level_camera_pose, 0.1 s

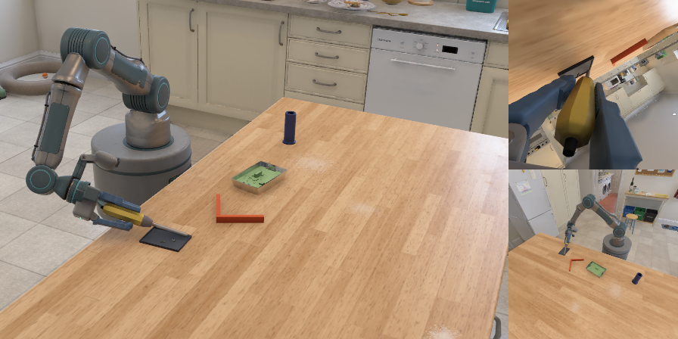R -285 850 1460, 94 33 -4, 27 -70 66, 30. Base. Camera 914, 1 44 90, 100 -3 0
R429712615594533496527430566030 B500500500

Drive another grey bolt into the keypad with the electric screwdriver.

R429710615593536497529431566021
